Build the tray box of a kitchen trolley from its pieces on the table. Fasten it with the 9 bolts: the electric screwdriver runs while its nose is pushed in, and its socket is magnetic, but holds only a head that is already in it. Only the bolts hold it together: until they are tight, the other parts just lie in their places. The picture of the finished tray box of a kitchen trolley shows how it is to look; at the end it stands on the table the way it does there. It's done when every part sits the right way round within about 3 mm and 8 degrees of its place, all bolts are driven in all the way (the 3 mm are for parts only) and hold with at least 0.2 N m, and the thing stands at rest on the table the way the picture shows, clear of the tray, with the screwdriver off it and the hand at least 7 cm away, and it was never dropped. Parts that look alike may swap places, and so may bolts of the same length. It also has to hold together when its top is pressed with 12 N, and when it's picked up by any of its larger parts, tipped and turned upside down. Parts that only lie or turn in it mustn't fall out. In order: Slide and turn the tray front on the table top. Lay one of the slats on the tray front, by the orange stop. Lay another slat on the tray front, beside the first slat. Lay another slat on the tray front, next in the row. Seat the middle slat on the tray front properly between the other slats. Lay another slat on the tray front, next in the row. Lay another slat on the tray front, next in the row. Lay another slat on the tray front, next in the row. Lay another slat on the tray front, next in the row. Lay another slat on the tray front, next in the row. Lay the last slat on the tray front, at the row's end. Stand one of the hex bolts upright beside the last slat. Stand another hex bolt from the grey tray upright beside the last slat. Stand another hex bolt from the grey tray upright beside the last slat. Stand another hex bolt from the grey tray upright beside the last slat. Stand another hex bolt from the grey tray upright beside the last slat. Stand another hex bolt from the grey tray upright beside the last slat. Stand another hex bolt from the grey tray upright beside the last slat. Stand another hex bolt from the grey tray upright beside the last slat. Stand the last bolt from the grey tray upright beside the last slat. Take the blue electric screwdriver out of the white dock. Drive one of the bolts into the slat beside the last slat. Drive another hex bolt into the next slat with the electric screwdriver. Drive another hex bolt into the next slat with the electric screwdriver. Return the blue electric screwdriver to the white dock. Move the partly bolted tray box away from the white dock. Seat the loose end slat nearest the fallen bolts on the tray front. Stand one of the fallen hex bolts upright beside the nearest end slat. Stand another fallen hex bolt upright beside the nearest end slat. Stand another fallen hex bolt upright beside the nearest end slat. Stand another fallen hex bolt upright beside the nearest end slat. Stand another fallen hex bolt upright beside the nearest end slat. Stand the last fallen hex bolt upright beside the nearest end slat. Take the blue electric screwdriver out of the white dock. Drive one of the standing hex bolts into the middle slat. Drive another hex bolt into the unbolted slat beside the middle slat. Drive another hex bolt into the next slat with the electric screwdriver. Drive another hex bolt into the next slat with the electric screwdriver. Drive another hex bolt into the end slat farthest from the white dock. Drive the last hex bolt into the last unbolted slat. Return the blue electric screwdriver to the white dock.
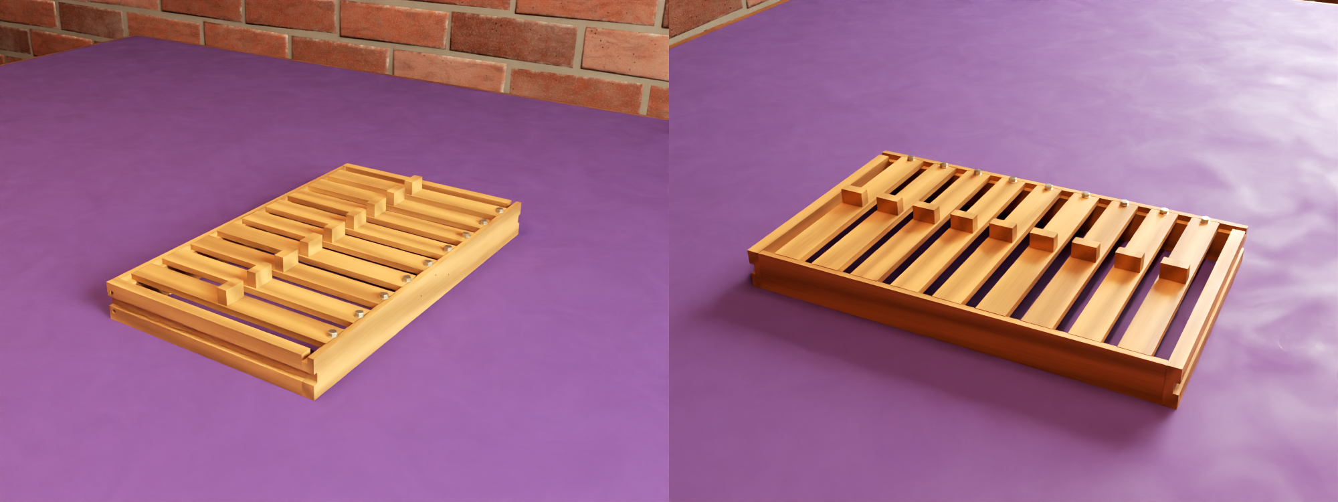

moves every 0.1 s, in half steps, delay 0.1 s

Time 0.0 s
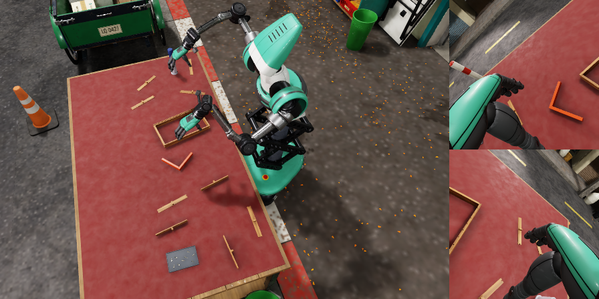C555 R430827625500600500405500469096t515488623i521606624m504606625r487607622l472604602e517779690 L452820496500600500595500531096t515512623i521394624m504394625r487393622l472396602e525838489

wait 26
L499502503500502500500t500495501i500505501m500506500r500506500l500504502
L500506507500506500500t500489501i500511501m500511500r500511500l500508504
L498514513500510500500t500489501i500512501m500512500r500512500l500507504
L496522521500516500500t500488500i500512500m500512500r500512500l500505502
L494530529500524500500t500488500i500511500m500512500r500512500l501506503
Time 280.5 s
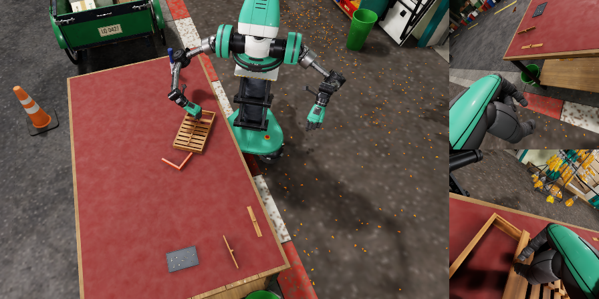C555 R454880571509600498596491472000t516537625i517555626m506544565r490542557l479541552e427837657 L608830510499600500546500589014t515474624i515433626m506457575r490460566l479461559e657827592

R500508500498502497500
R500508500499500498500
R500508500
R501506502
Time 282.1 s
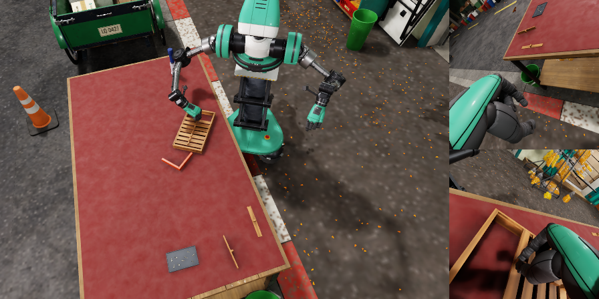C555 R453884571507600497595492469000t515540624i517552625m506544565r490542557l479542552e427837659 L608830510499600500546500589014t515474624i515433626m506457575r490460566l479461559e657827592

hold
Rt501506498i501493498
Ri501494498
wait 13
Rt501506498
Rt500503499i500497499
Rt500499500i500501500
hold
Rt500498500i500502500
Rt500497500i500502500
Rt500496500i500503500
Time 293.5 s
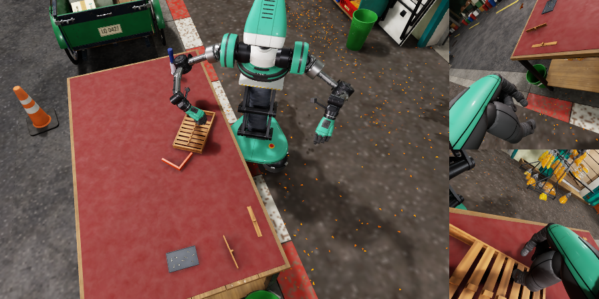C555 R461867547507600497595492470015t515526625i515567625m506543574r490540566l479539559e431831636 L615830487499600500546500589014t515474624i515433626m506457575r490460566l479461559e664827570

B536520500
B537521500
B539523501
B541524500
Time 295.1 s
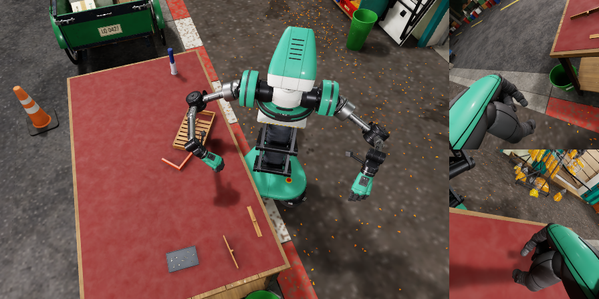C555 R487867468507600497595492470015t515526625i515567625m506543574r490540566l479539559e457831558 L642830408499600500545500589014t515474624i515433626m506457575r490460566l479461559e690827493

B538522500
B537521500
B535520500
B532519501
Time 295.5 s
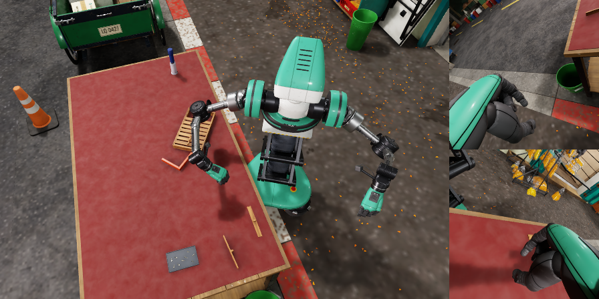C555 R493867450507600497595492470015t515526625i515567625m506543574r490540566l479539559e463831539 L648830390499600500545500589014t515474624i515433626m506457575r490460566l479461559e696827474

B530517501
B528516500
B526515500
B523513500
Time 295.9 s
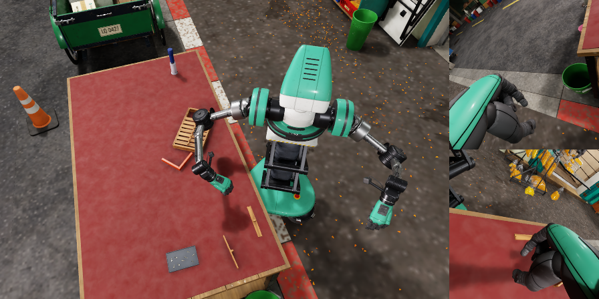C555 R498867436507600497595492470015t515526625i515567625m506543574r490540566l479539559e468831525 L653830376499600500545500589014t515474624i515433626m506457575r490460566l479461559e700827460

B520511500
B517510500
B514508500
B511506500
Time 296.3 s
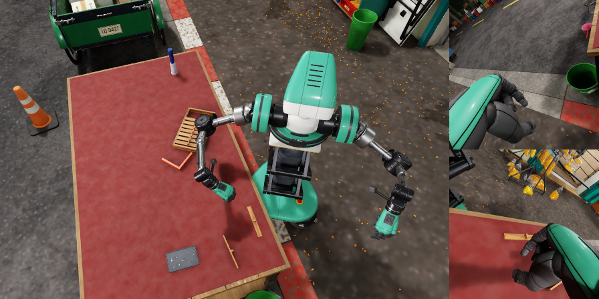C555 R501867426507600497595492470015t515526625i515567625m506543574r490540566l479539559e471831515 L656830367499600500545500589014t515474624i515433626m506457575r490460566l479461559e704827450

B508505500
B505503500
hold
hold
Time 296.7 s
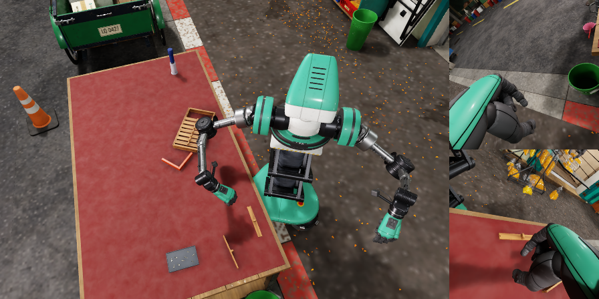C555 R502867423507600497595492470015t515526625i515567625m506543574r490540566l479539559e472831511 L657830363499600500545500589014t515474624i515433626m506457575r490460566l479461559e705827446

hold
hold
hold
hold
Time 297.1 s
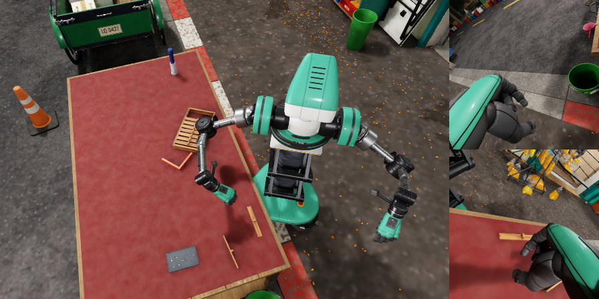C555 R502867423507600497595492470015t515526625i515567625m506543574r490540566l479539559e472831511 L657830364499600500545500589014t515474624i515433626m506457575r490460566l479461559e705827446

hold
hold
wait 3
R501500497500502500500
R501500490500504500500
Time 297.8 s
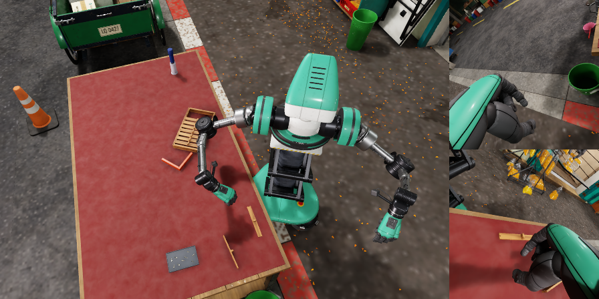C555 R502867423507600497595492470015t515526625i515567625m506543574r490540566l479539559e472831511 L657830364499600500545500589014t515474624i515433626m506457575r490460566l479461559e705827446

R500502477500510500500
R502502460500516500500
R503504445500524500500
R504504431500530500500
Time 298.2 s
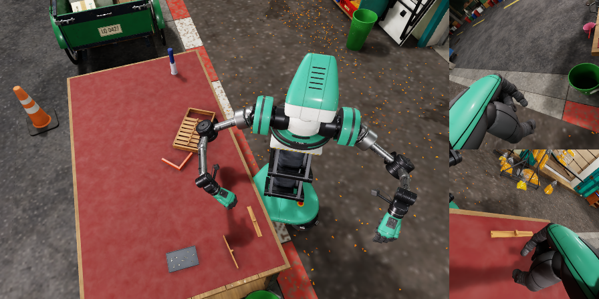C555 R502867417507600497592492461015t515526625i515567625m506543574r490540566l479539559e473834507 L657830364499600500545500589014t515474624i515433626m506457575r490460566l479461559e705827446

R504506424499532503500
R503506422499532503500
R503506422498534501500
R505506421498534501500
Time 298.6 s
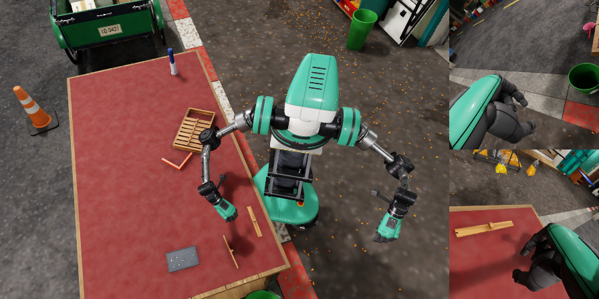C555 R503869400506600496580493441015t515526625i515567625m506543574r490540566l479539559e477838497 L657830364499600500545500589014t515474624i515433626m506457575r490460566l479461559e705827446

R505506421498534501500
R505504421498534501500
R503506422498534501500
R503506422498534501500
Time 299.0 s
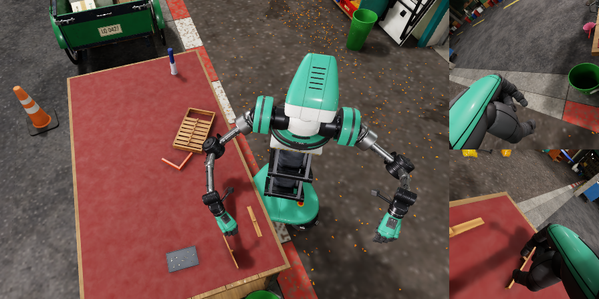C555 R504870383505600495563493423015t515526625i515567625m506543574r490540566l479539559e482841485 L657830364499600500545500589014t515474624i515433626m506457575r490460566l479461559e705827446

R504506426499532503500
R504504435499528503500
R502504451498522501500
R500502468498516501500
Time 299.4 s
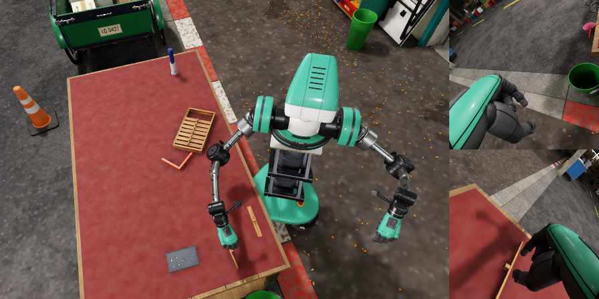C555 R505871368503600495545494411015t515526625i515567625m506543574r490540566l479539559e489841474 L657830364499600500545500589014t515474624i515433626m506457575r490460566l479461559e705827446

R499500482498510501500
hold
R499500498
hold
hold
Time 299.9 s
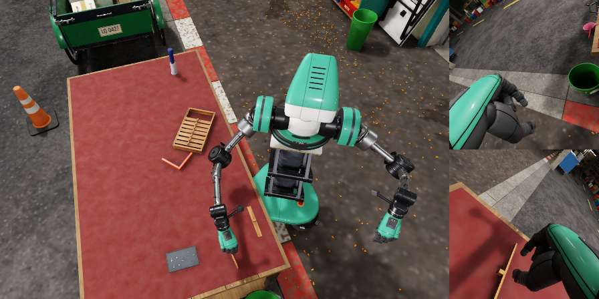C555 R505872365502600494539494408015t515526625i515567625m506543574r490540566l479539559e491841471 L657830364499600500545500589014t515474624i515433626m506457575r490460566l479461559e705827446

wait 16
R501506502t500496500i500505500
R505514504t500493500i500507500
R507526508502498499500
R508538509
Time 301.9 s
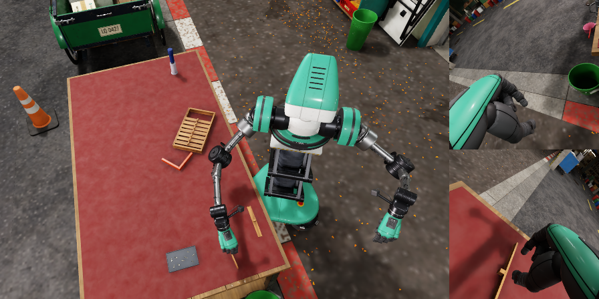C555 R505873365502600494540494408020t515522625i515571625m506543574r490540566l479539559e491842471 L657830364499600500545500589014t515474624i515433626m506457575r490460566l479461559e705827446

R509548511500498500500i500501500
R509550511
R507544508
R502532503
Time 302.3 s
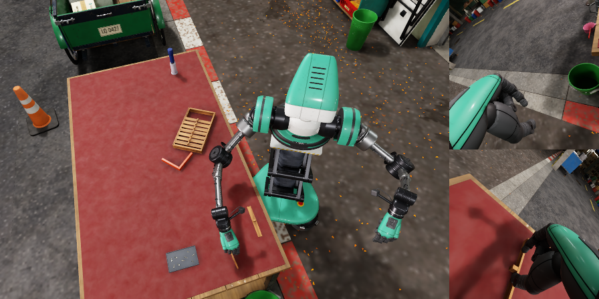C555 R507883367502600495541494409025t515519625i515574625m506543574r490540566l479539559e492845474 L657830364499600500545500589014t515474624i515433626m506457575r490460566l479461559e705827446

R498524501
R496516498
R494510497
R491504496
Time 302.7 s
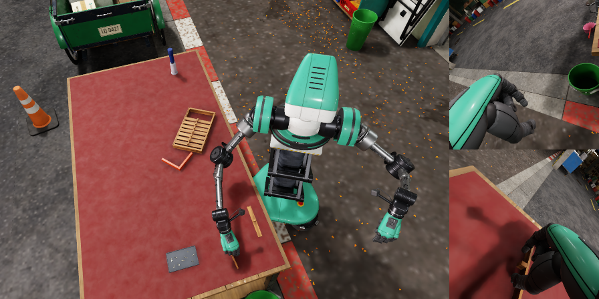C555 R507889367503600495541494409025t515519625i515574625m506543574r490540566l479539559e493847474 L657830364499600500545500589014t515474624i515433626m506457575r490460566l479461559e705827446

R491500496
R490498494
R488498495
R488498495
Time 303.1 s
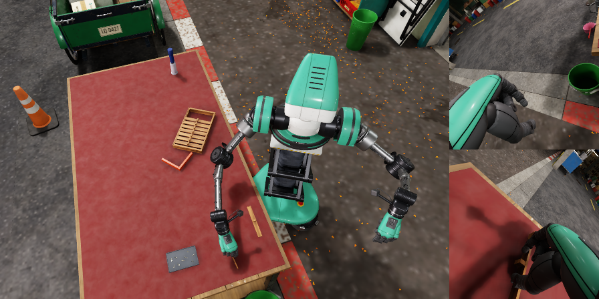C555 R505889366503600495541494409025t515519625i515574625m506543574r490540566l479539559e493847473 L657830364499600500545500589014t515474624i515433626m506457575r490460566l479461559e705827446

R489496497
R491490496
R491480496
R492466498
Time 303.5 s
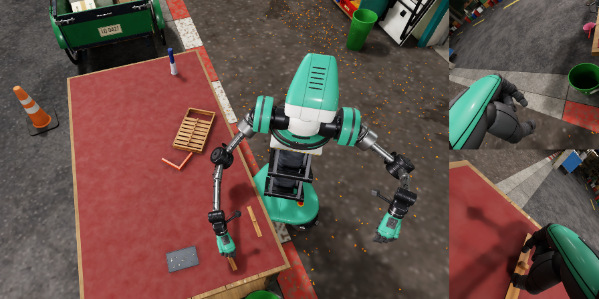C555 R502888365503600495541494409025t515519625i515574625m506543574r490540566l479539559e493846472 L657830364499600500545500589014t515474624i515433626m506457575r490460566l479461559e705827446

R492456498t500507500i500495500
R491452496
R491458496i500495500
R494470497t500504499i500496499
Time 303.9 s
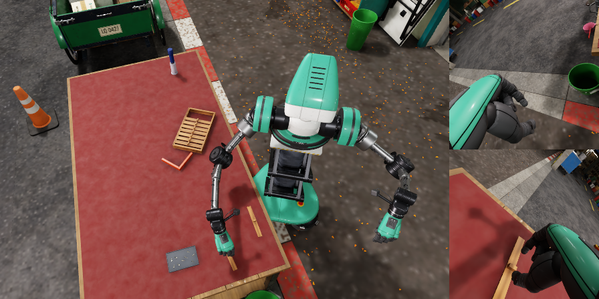C555 R501880365502600495541494409018t515524625i515571626m506543574r490540566l479539559e492843471 L657830364499600500545500589014t515474624i515433626m506457575r490460566l479461559e705827446

R494480497t501508498i501491498m500500498r500500498l500500498
Rt500500499i499499500m500500501r500500501l500500501
R500498500t500498501i499502501m500500501r500500501l500500501
Rl500500501
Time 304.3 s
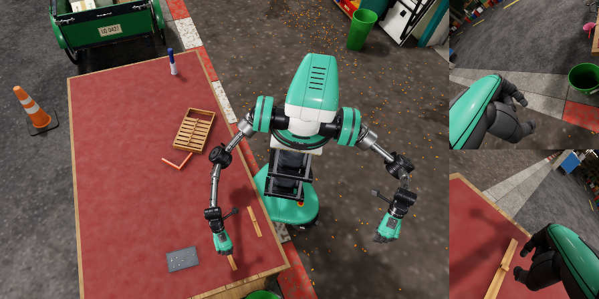C555 R499876364503600495541494409009t515530623i516564624m506543573r490540565l479539559e491841470 L657830364499600500545500589014t515474624i515433626m506457575r490460566l479461559e705827446

Ri500501500
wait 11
R500502500t500502499i500498500
R501512502t500506499i500497500r500500499
R504528502499502498500t501510498i501493499m500500498r500501498l500500498e499506505
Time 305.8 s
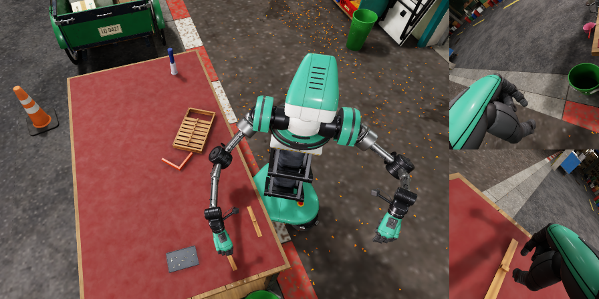C555 R499876364502600495541494409013t515527625i515567625m506543574r490540566l479539560e491841470 L657830364499600500545500589014t515474624i515433626m506457575r490460566l479461559e705827446

R504542502t501513497i502489497m500500497r500500497l501500497
R504550502500504500500t500496500i500501500m500500501r500500501l500500501
R503542501l500500502
R501530502t499491502
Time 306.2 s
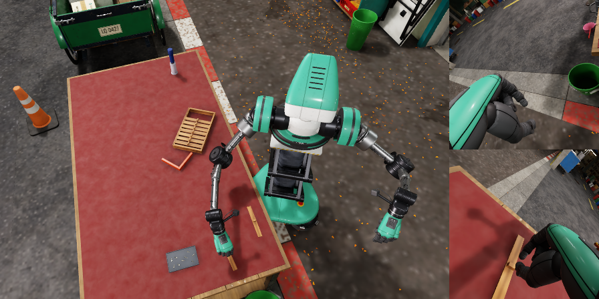C555 R500884364503600494539494408000t516537622i517559624m507543572r490540564l479539558e492843471 L657830364499600500545500589014t515474624i515433626m506457575r490460566l479461559e705827446

R500520500
R500516500
R500512500
R500508500
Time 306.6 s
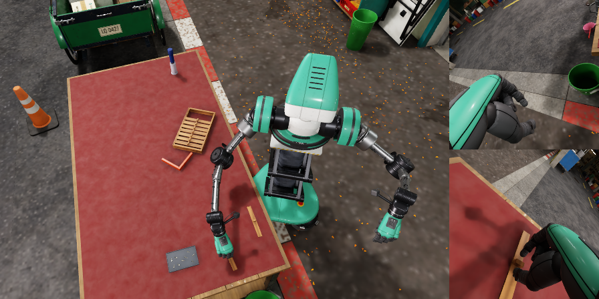C555 R500889364503600494539494408011t515528624i516565625m507543575r490540566l479539560e493845472 L657830364499600500545500589014t515474624i515433626m506457575r490460566l479461559e705827446

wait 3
Rt500501500
hold
Rt500506500i499497500
hold
Rt500506500i500496501
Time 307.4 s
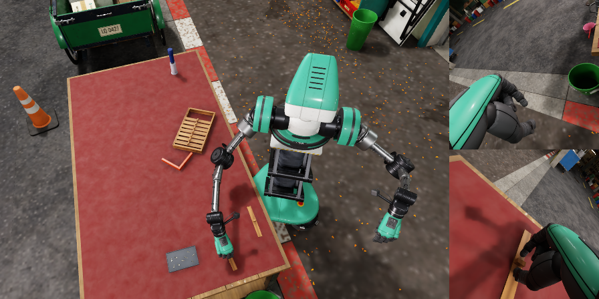C555 R500890364503600494539494408010t515529625i515564625m507543575r490540566l479539560e493845471 L657830364499600500545500589014t515474624i515433626m506457575r490460566l479461559e705827446

Rt500505500i500496500
Rt500505500i501495500
Rt500506500i501494500
Rt500506499
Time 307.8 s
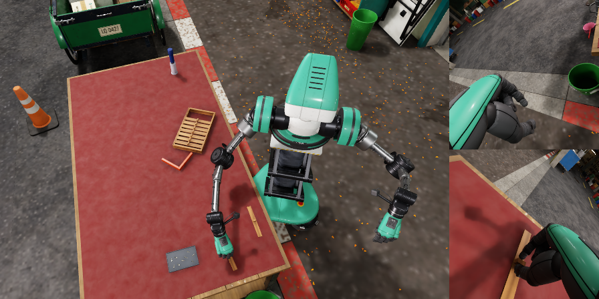C555 R500890364503600494539494408001t515535625i516559626m507543575r490540566l479539560e493845471 L657830364499600500545500589014t515474624i515433626m506457575r490460566l479461559e705827446

Rt500503500i500494500
Rt501505498i501495498m500500499l500500499
Rt501509497i501492497m500500497r500500497l500500497
hold
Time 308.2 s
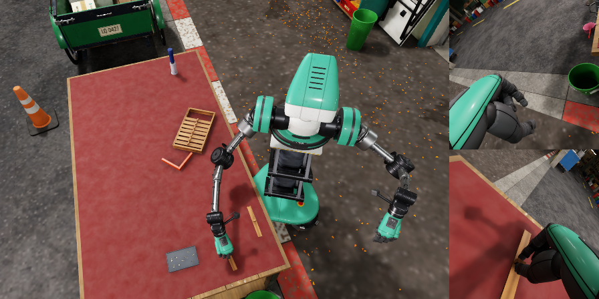C555 R500890364503600494539494408000t515537625i516556626m507543575r490540566l479539560e493845471 L657830364499600500545500589014t515474624i515433626m506457575r490460566l479461559e705827446

Rt501510497i502491497m500500497r500500497l501500497
Rm500500497r500500497l501501498
Rm500500497l500501498
R500498500i501491497m500500497r500500497l500500498
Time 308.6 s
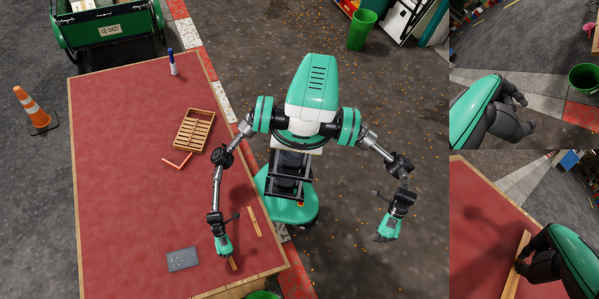C555 R500890364503600494539494408000t515538625i517556626m507543570r490540562l479540556e493845471 L657830364499600500545500589014t515474624i515433626m506457575r490460566l479461559e705827446

R500492500m500500497l500500498
R500474500m500500497r500501497l500501498
R499456503
R499434503m500501498l500501499
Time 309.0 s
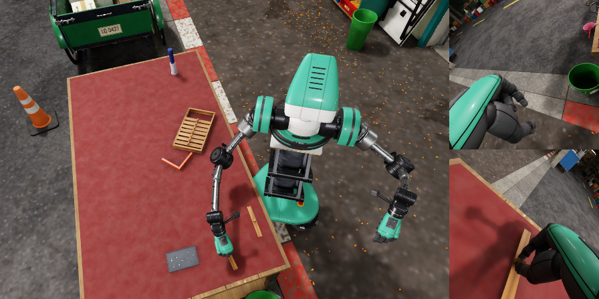C555 R500887364503600494539494408000t515538625i516556626m507543566r490541559l479541553e493845472 L657830364499600500545500589014t515474624i515433626m506457575r490460566l479461559e705827446

R500418500r500501499
R502426499
R502446499
R500470500
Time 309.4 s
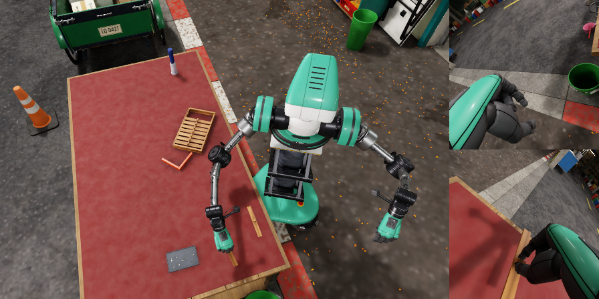C555 R501872364503600494539494408000t515538625i516556626m507544565r490542558l479541552e490840471 L657830364499600500545500589014t515474624i515433626m506457575r490460566l479461559e705827446

hold
R500498500
hold
hold
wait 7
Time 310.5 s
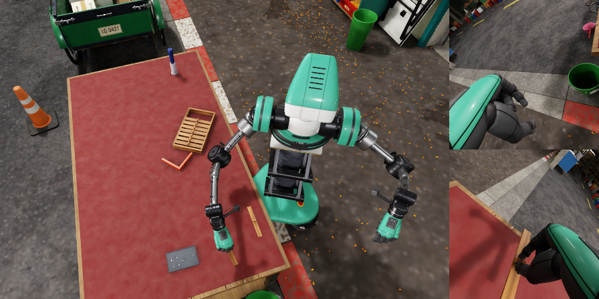C555 R500869364503600494539494408000t515538625i516556626m507544565r490542558l479541552e490839470 L657830364499600500545500589014t515474624i515433626m506457575r490460566l479461559e705827446

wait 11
B499500500
B496498500
B492495500
B487492500
B482490500
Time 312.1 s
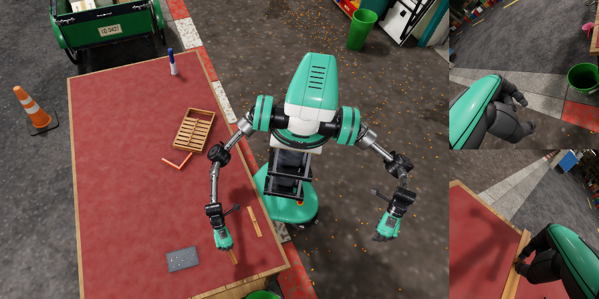C555 R499869367503600495539494408000t515538625i516556626m507544565r490542558l479541552e489839474 L656830367499600500545500589014t515474624i515433626m506457575r490460566l479461559e704827450

B477487500
Rt501509498 B473484500
B468482500
Ri501490497 B464480500
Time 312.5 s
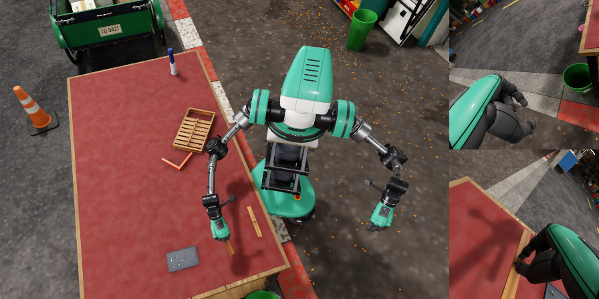C555 R496869378503600495539494408000t515538625i516556626m507544565r490542558l479541552e486839482 L652830378499600500545500589014t515474624i515433626m506457575r490460566l479461559e701827458

B460477499
B456475499
B453473500
B450471500
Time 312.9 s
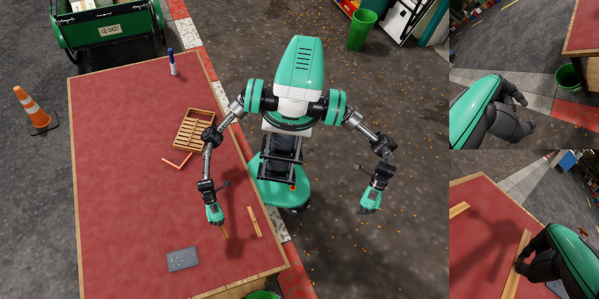C555 R489869398503600495539494408000t515537625i516556626m507544565r490542558l479541552e480839501 L645830397499600500545500589014t515474624i515433626m506457575r490460566l479461559e695827477

B447470500
B445469500
B443467500
B441466499
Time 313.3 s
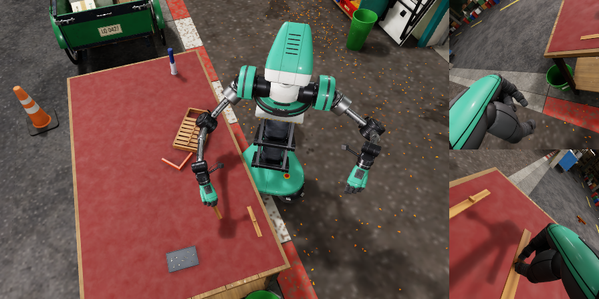C555 R481869424503600494539494408000t515537625i516556626m507544565r490542558l479541552e472839526 L637830423499600500545500589014t515474624i515433626m506457575r490460566l479461559e687827502

B441466499
B440466500
B440466500
B440466500
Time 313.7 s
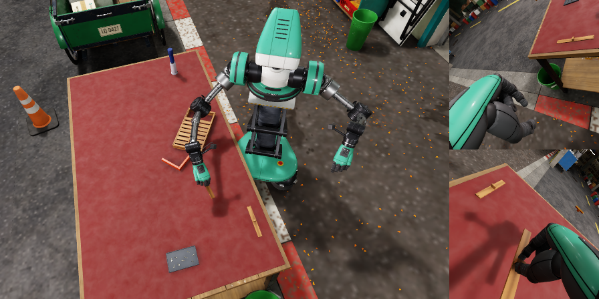C555 R471869452503600494538494408000t515537625i516556626m507544565r490542558l479541552e462839555 L628830451499600500545500589014t515474624i515433626m506457575r490460566l479461559e677827530

B440466500
B441466500
B443467499
B444468499
